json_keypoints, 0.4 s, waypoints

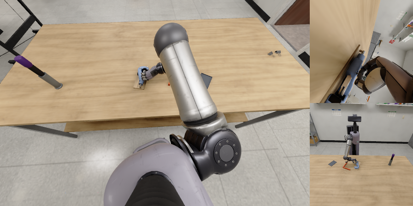R 548 -141 42, 74 40 -54, -47 88 0, 0, tips 15 34 90, 16 45 91, 5 37 58, -8 34 52. Base. Head -24 64. Camera 108 -26 558, 40 -18 -90, -41 -91 0
{"arm": {"points": [458.4, -189.3, 106.5, 552.4, -150.2, 42.2, 543.0, -132.6, 42.2], "thumb": [14.8, 34.1, 90.1], "index": [15.8, 44.7, 91.4], "middle": [5.2, 36.7, 58.1], "ring": [-8.3, 34.0, 51.8]}, "base": [0.0, 0.0, 0.000], "head": [-0.417, 1.117]}

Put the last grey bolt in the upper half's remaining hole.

{"arm": {"points": [450.3, -191.7, 92.7, 550.6, -149.4, 41.3, 541.2, -131.7, 41.3], "thumb": [15.0, 35.0, 89.9], "index": [16.1, 43.7, 90.4], "middle": [5.2, 36.7, 58.2], "ring": [-8.3, 34.0, 51.9]}, "base": [0.0, -0.1, 0.000], "head": [-0.416, 1.117]}
